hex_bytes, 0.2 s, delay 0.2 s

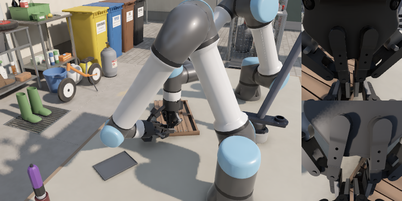R 79 642 955, -1 100 0, -57 -1 82, 5. L 65 647 947, 81 34 48, 51 0 -86, 31. Camera 1454, -1 47 88, 100 2 0

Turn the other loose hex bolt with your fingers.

800800800800800800FFF800800800800800800FEE
